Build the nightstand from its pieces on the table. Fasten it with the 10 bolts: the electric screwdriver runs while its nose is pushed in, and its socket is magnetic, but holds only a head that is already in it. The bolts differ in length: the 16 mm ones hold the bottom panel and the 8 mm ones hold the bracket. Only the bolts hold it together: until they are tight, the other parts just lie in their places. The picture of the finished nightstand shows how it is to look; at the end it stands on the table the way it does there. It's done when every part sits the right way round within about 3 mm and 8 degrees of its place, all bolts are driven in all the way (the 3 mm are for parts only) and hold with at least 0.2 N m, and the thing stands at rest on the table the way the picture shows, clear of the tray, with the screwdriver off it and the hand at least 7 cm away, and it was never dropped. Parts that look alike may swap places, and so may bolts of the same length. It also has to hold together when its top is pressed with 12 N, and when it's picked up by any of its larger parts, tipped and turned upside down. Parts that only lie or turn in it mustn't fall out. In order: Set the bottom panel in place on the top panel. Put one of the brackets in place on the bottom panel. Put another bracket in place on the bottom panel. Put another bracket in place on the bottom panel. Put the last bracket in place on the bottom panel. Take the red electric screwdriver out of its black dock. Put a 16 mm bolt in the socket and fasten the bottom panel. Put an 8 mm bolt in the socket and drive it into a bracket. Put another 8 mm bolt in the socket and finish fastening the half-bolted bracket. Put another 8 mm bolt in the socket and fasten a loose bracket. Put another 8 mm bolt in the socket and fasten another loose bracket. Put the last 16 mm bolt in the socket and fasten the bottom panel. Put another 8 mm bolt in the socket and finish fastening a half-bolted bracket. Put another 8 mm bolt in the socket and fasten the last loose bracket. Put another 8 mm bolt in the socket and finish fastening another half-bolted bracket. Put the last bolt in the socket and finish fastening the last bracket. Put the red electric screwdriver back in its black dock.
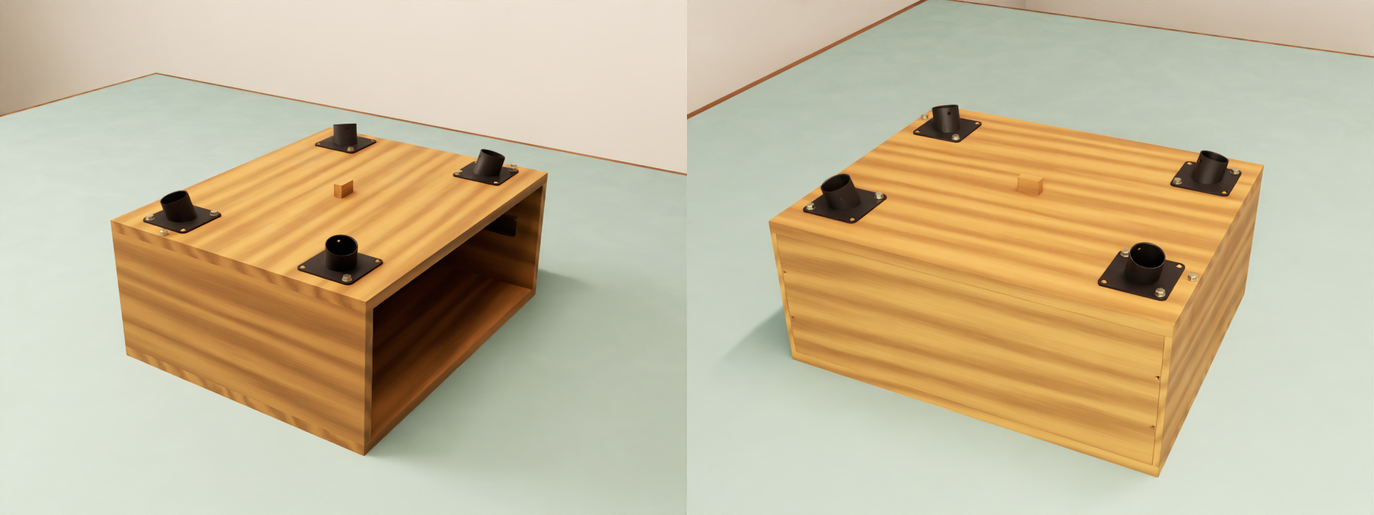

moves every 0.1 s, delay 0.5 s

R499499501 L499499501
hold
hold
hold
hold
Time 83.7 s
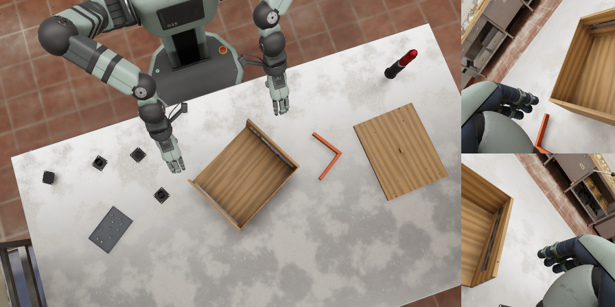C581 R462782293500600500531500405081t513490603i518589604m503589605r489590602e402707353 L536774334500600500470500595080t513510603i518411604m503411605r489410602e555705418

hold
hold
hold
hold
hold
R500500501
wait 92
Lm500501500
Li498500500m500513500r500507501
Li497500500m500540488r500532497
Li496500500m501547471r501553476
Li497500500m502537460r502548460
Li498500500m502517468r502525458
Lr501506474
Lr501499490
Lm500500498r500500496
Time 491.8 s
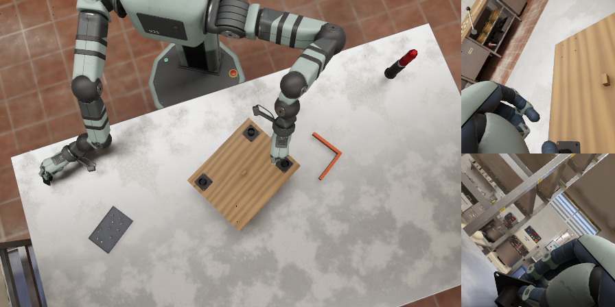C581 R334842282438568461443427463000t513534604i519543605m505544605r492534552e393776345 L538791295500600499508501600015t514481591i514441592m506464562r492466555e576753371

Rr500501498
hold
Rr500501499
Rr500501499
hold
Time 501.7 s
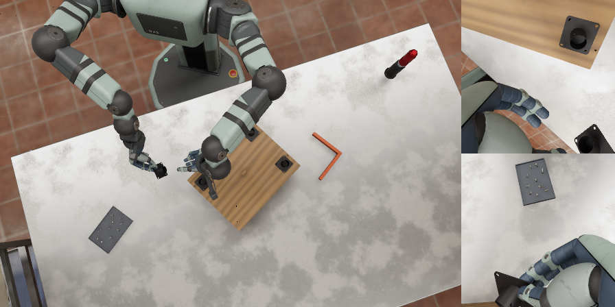C581 R440796284567562458427564478000t513534604i519543605m505544605r492536547e387725357 L466787284414550491462425446035t513484605i520437606m505437605r492466555e527732331

B504494477
hold
L504499501500500501500
hold
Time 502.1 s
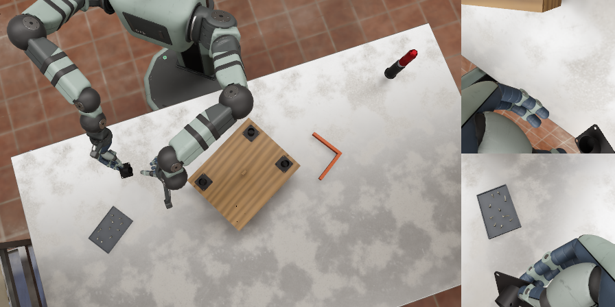C581 R410796286559562448424565490000t513534604i519543605m505544605r492536547e370725367 L435788282414551505453426452035t513484605i520437606m505437605r492466555e504732319

hold
hold
L498500502
hold
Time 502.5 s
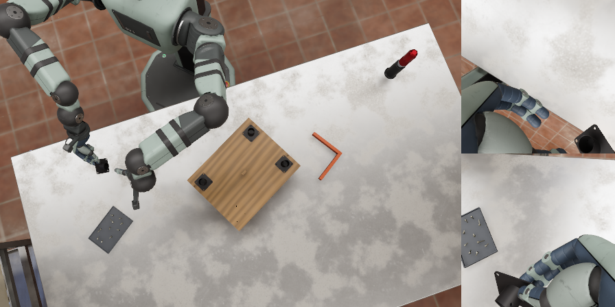C581 R395796289555562444424565496000t513534604i519543605m505544605r492536547e363725373 L420787283415551512450425456035t513484605i520437606m505437605r492466555e493732314

hold
hold
hold
hold
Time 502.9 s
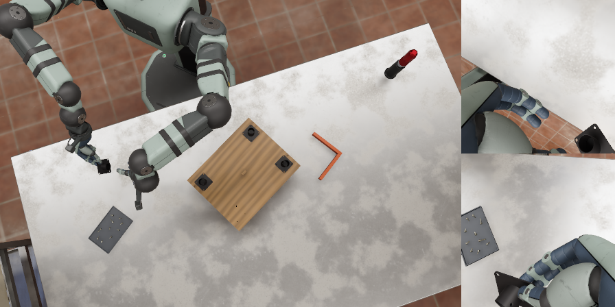C581 R396796289555562444424564496000t513534604i519543605m505544605r492536547e363725373 L421787283414550512450425456035t513484605i520437606m505437605r492466555e493732314

hold
hold
hold
hold
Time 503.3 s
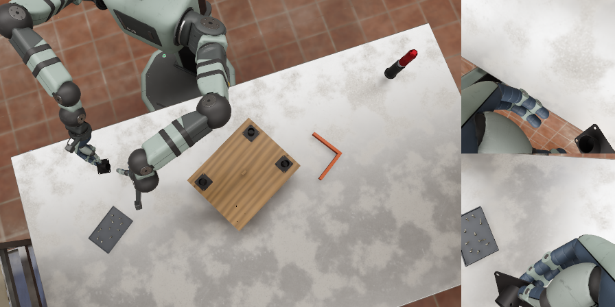C581 R396796289555562444424564496000t513534604i519543605m505544605r492536547e363725373 L421787283414550512450425456035t513484605i520437606m505437605r492466555e493732314

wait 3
L498501502
L495502502
L491505503
L488507503
L487508504
L487507504
L489505503
L493502502
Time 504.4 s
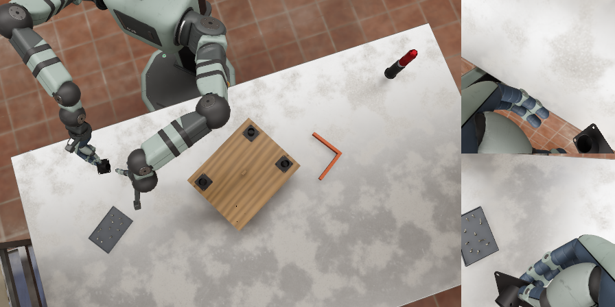C581 R396796289555562444424564496000t513534604i519543605m505544605r492536547e363725373 L420788283414550512450425456035t513484605i520437606m505437605r492466555e492732314

L497501502
hold
hold
hold
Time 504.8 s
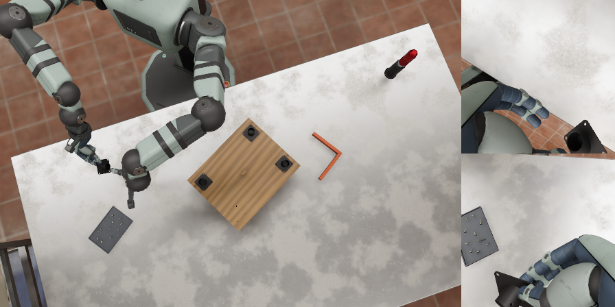C581 R396796289555562444424564496000t513534604i519543605m505544605r492536547e363725373 L415791284414550512450425456035t513484605i520437606m505437605r492466555e489735312

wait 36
Rt500508497
hold
hold
Rt501508497 L497501502
L494503503501500500500
L490505503502500500500
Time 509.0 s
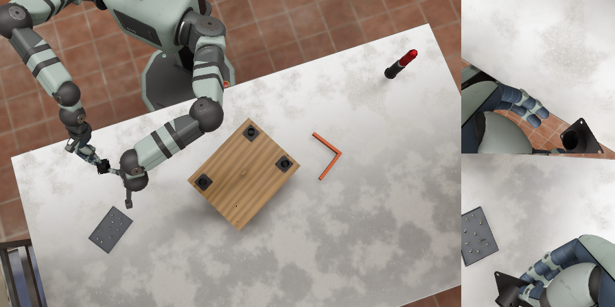C581 R396796289555562444424564496000t513534604i519543605m505544605r492536547e363725373 L413792284414550512450425456035t513484605i520437606m505437605r492466555e488735312

L486507503502500500500
L486508504502500499500
L487507504
L489506503501500500500
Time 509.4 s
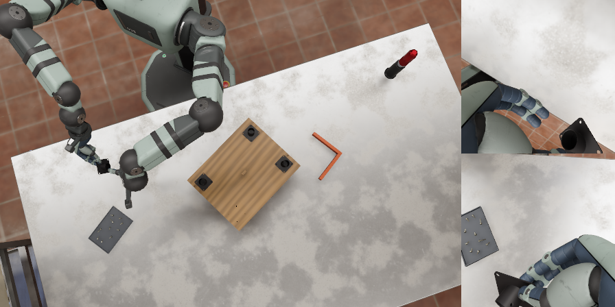C581 R396796289555562444424564496000t513534604i519543605m505544605r492536547e363725373 L413792284414550512450425456035t513484605i520437606m505437605r492466555e488735312

L491505503
L493503503
L495501502
L498500502
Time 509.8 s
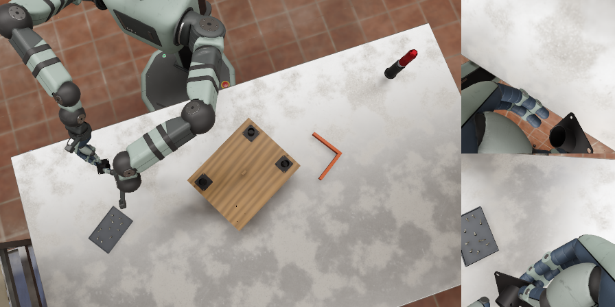C581 R396796289555562444424564496000t513534604i519543605m505544605r492536547e363725373 L408795284415550513450427454035t513484605i520437606m505437605r492466555e483737311

L500500502
hold
hold
hold
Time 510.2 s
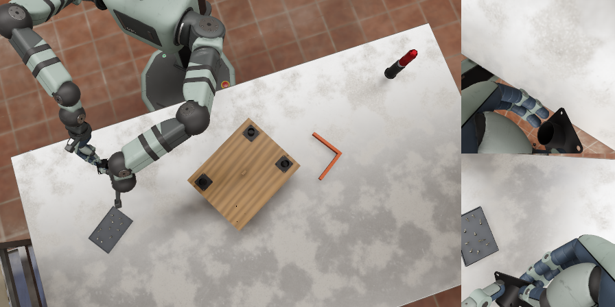C581 R396796289555562444424564496000t513534604i519543605m505544605r492536547e363725373 L404798285415550514450427453035t513484605i520437606m505437605r492466555e479739311

hold
Lt500499500i500501500
Lt500495500i500505500m500503500
Lt500494500i500506500m500507500
Li500506500m500510500
Lt500495500i500506500m500505500
Lt500496500i500505500m500505500
Lt500496500
Lt500498499i500502499m500501499
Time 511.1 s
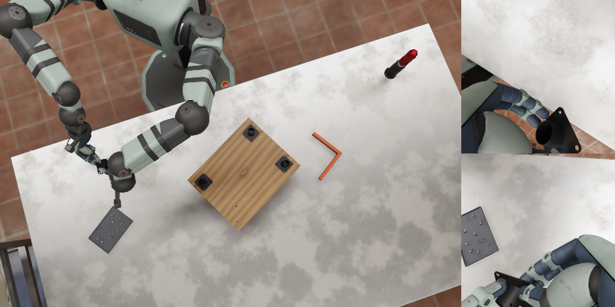C581 R396796289555562444424564496000t513534604i519543605m505544605r492536547e363725373 L403798285415550514450427453033t513483605i520438606m505437605r492466555e479739311

Lt500494498i500504499m500502499r500500498
Lt501492498m500503499
Li499505499r500500497
Lm500504499
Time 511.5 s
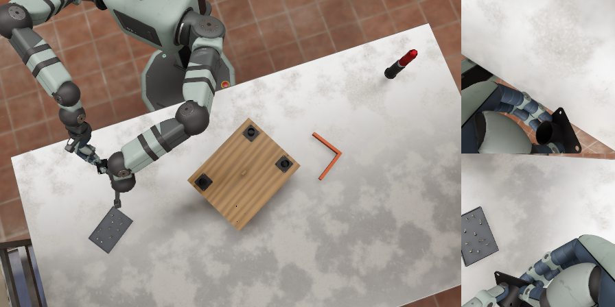C581 R396796289555562444424564496000t513534604i519543605m505544605r492536547e363725373 L403798285415550514450427453020t513478605i520445606m505445605r492466555e479739311

Lr500500498
Lt501492498r500500498
Lr500500498
Lr500500498
